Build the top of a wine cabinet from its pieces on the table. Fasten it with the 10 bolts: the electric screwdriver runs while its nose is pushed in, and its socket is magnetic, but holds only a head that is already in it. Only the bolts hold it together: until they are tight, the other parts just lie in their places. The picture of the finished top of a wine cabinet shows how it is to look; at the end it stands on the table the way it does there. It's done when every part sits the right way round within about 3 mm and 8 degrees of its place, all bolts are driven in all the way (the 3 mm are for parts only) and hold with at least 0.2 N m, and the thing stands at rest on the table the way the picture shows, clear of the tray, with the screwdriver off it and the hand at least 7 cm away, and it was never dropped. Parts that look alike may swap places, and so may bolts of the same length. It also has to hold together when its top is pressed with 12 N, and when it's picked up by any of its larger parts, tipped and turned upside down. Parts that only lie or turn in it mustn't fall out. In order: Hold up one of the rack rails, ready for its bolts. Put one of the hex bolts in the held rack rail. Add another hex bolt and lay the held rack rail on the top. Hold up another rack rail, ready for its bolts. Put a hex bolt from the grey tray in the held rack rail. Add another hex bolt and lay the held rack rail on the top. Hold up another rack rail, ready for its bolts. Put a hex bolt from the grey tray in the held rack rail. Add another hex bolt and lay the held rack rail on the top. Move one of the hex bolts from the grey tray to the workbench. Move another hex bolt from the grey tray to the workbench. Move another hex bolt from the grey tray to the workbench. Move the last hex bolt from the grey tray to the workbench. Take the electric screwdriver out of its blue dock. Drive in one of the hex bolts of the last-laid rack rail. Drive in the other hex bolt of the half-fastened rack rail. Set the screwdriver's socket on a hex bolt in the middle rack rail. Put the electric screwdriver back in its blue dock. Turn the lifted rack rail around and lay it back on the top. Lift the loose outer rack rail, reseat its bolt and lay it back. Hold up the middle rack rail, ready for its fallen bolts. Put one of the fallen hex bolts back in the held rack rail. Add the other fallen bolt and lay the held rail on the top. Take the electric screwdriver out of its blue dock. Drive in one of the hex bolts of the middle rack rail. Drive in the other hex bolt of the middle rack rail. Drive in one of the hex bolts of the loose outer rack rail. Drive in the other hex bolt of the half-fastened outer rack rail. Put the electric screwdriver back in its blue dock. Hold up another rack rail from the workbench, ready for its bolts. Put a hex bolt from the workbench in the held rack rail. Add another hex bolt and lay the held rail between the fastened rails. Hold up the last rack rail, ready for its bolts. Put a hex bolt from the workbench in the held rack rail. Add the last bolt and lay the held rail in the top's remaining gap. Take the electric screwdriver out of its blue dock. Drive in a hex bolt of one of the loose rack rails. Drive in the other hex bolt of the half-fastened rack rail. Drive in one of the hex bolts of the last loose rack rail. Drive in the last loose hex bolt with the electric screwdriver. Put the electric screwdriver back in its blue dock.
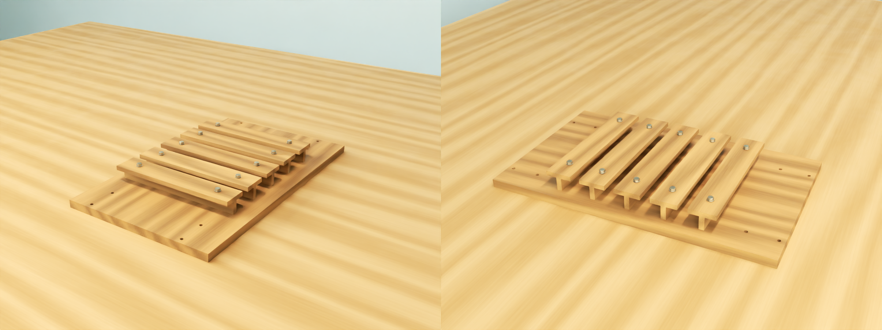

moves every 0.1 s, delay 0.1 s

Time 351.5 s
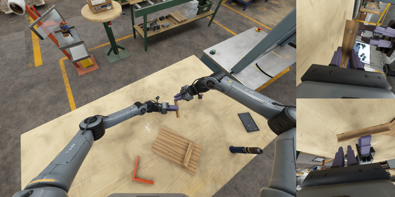C564 R549664333449586504496502400014e616576267 L552674314597524502524403501028e430619271 E500564

R529495508500500491500 L480502491499500512500
R533499509500500490500 L470503486499500518500
R535501510499499490500 L462503482499499523500
R535501511499499489500 L457503479499499527500
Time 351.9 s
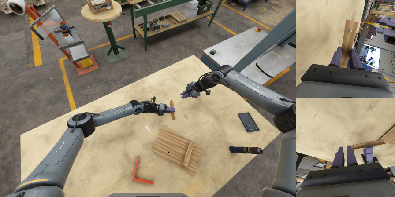C564 R563663337462592503497502400014e615571269 L540675308588548503548412503028e416612274 E500564

R535501510500500489500 L455503478498500528500
R536501510500500489500 L454503478498500529500
R536501510500500489500 L453502478498499529500
R536501510500500489500 L452501479498499529500e500468515
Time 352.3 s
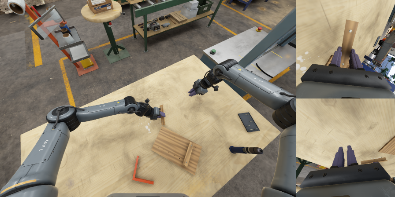C564 R579663342477597503497502400014e612568272 L519676299560580503580440506028e408599279 E500564

R535500510500500489500e490492508 L451501479498500529500
R534499510500499489500 L452499479498500529500
R533500509500499490500 L455498480498499528500
R531501508500500491500 L459499481499499526500e524477513
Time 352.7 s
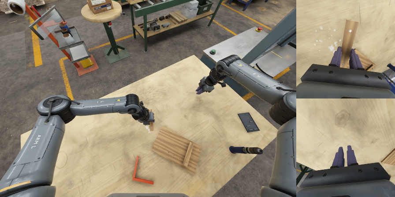C564 R595664346493600502498502400014e607566275 L498676290522597501597478507028e412587285 E500564

R524500506500500492500 L468499485499499520500e523475512
R516500504500500495500 L478499491499499514500e519477510
R507500502500500497500 L488499495499500508500
R503500501
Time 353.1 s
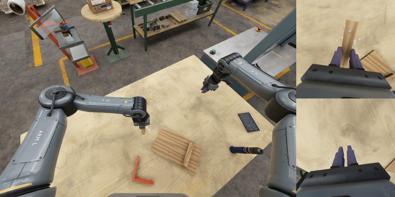C564 R603663348501600502499502400014e605566277 L487675285501600501600499508028e419579288 E500564

hold
L500501500
hold
B498499494
